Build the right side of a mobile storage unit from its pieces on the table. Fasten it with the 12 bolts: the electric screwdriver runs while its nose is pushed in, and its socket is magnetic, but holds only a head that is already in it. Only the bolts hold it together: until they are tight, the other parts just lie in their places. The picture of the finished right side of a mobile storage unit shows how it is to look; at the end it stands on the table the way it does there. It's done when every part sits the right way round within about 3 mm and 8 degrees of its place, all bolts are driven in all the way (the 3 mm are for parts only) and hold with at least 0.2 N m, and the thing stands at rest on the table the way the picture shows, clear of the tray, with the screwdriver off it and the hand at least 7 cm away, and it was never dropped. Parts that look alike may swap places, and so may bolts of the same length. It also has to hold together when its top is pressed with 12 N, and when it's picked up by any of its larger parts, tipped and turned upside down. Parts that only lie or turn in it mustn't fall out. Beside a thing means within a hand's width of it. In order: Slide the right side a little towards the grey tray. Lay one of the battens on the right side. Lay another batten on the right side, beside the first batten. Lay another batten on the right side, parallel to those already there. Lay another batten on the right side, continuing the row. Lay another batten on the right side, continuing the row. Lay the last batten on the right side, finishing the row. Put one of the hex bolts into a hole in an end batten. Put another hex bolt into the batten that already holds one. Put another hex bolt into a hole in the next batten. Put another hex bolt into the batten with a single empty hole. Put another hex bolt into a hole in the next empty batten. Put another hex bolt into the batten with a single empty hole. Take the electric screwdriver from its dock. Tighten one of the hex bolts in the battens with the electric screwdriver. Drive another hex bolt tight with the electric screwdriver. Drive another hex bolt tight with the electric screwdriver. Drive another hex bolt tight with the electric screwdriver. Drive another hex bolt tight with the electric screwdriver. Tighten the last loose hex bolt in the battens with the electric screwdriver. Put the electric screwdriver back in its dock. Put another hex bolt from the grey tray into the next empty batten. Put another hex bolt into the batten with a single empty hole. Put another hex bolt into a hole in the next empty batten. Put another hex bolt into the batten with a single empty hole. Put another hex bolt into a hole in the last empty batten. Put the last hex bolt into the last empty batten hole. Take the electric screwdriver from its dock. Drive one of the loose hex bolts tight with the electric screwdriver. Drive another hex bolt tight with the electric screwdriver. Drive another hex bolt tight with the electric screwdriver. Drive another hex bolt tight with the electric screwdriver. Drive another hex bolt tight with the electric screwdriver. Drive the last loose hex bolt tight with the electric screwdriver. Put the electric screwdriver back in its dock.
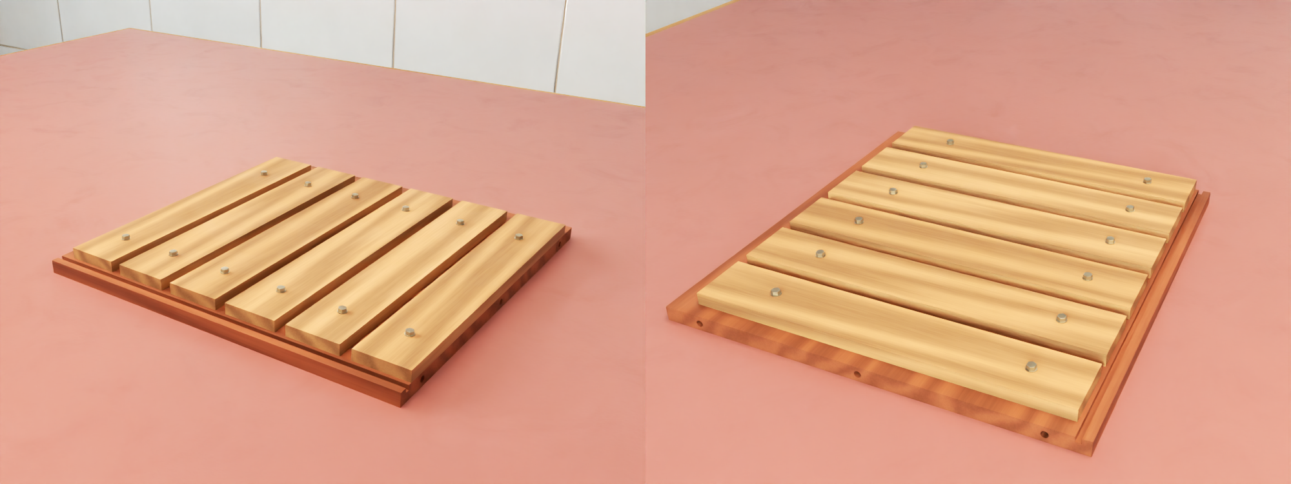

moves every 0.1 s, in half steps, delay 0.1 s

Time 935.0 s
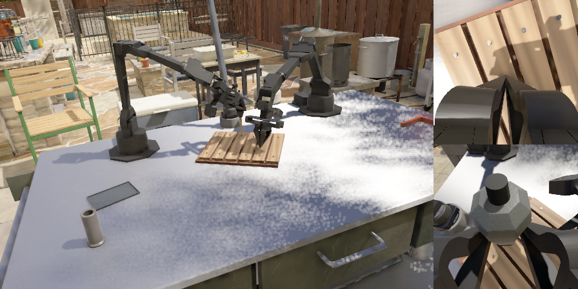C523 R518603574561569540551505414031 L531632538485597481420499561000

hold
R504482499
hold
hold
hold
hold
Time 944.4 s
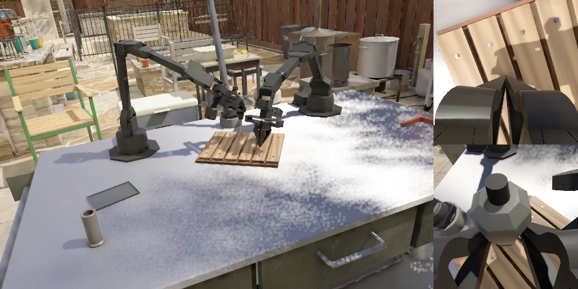C523 R518606574561569539551504414031 L531632538484597480420499561000

hold
hold
hold
R494516498 L492462493494500506500
L493478495496500505500
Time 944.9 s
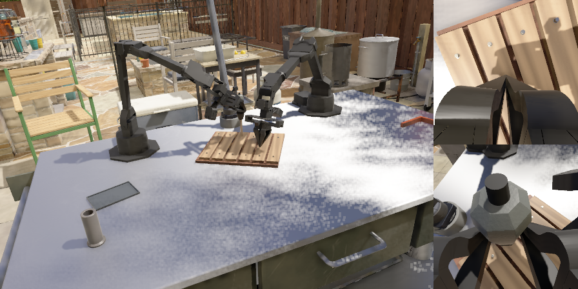C523 R518606574561569539551504414031 L531632538484597480420499561000

L494490498497500503500
R492516497 L496496499
L496500501
R494518498498500506500 L497502501499500502500
L497502501500500500500
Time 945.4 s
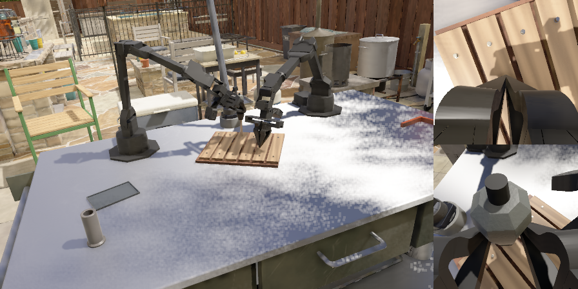C523 R518606574561569539551504414031 L531632538484597480420499561000

L499502504
L499502504500500500500
L499502504
L499502504501500498500
hold
